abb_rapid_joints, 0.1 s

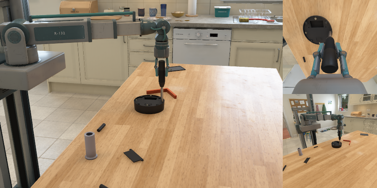R joints -23 90 94 94 -1 -90 -73, 646 250 192, 1 -1 -100, 99 11 1, 33. Torso joints 685. Base. Camera 945 -1278 674, -24 90 -36, 97 25 -2
MoveAbsJ [-23.0,90.3,93.6,93.5,-0.9,-90.2,-73.1], vmax, fine, tool0;
g_MoveTo 32.9;
Set_torso [685.2];
Set_base [0.0,0.0,0.0];

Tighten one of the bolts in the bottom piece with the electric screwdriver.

MoveAbsJ [-23.0,89.3,94.4,94.4,-0.8,-90.1,-73.1], vmax, fine, tool0;
g_MoveTo 0.6;
Set_torso [684.1];
Set_base [0.0,0.2,0.0];
